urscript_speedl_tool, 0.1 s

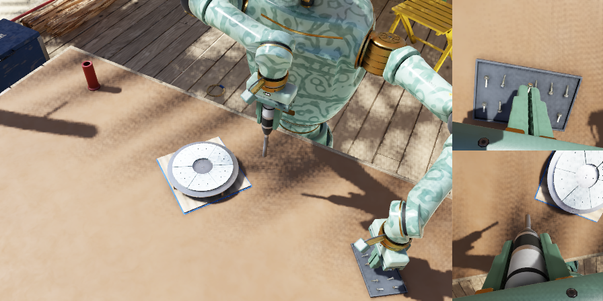R 106 697 720, 1 100 0, -87 1 50, 33. L 374 937 455, -5 100 1, -8 -2 100, 2. Base. Camera 976, 0 75 66, 100 0 0

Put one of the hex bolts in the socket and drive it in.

speedl(in_tool([0.000, 0.000, 0.000, 0.00, 0.00, 0.00]), a=5) # right
rq_move(202) # right
speedl(in_tool([0.096, 0.121, -0.025, -0.25, 0.59, 0.19]), a=5) # left
rq_move(242) # left
set_base([0.000, 0.000, 0.00])
